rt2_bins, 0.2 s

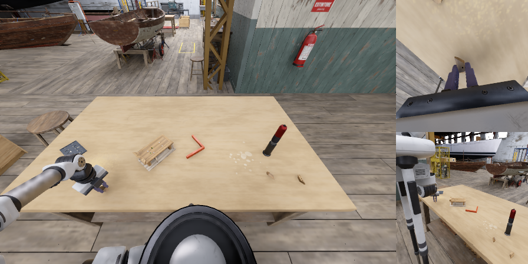R 498 457 39, 0 0 -100, 91 -41 0, 16. Base. Head 0 46. Camera 250 0 685, 69 0 -72, 0 -100 0

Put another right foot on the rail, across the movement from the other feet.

0 142 118 147 128 128 103 237 128 128 128 128 128
